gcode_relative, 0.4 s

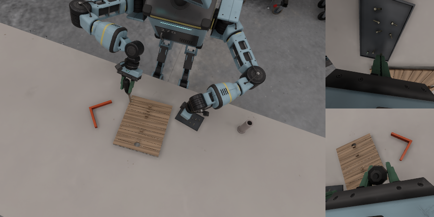R 554 -149 950, 54 -10 -84, -18 -98 0, 35. L 532 164 796, -7 -25 -97, 97 -26 0, 2. Base. Camera 1010 138 1811, -42 -8 -90, -28 96 5

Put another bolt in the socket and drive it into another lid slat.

T1 G91 G1 X0.2 Y-0.1 Z-1.0 A0.0 B0.0 C0.0 S0.1
T2 G91 G1 X-0.7 Y-1.8 Z3.9 A0.0 B-0.4 C-0.5 S0.0
